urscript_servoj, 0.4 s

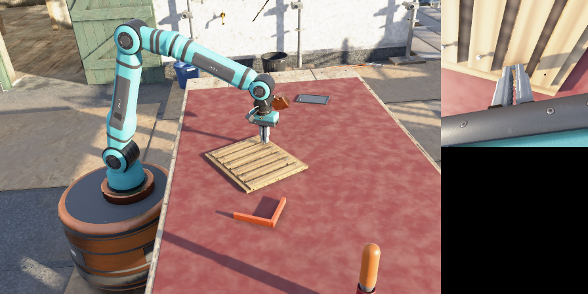R joints 20 14 100 1 65 -80, 727 -234 39, 1 0 -100, -87 50 -1, 6. Base. Camera 610 -1668 832, -4 87 -49, 100 0 -8
servoj([0.3421, 0.2368, 1.7526, 0.0197, 1.1389, -1.3962])
rq_move(241)
set_base([0.000, 0.000, 0.0000])

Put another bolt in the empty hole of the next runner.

servoj([0.2417, 0.2734, 1.7324, -0.2986, 1.2341, -1.1742])
rq_move(255)
set_base([0.000, 0.000, -0.0002])
